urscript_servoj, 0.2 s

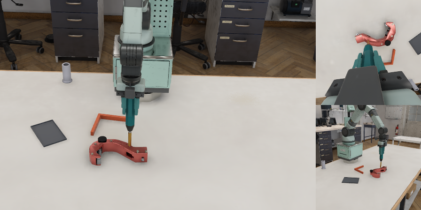R joints 3 34 1 108 -1 39 3, 466 -47 213, 0 0 -100, -8 -100 0, 32. Camera 1730 -39 1091, -83 6 -56, 4 100 5
servoj([0.0501, 0.5849, 0.0198, 1.8765, -0.0260, 0.6765, 0.0583])
rq_move(168)

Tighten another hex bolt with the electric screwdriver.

servoj([0.0504, 0.5921, 0.0203, 1.8837, -0.0253, 0.6607, 0.0579])
rq_move(255)
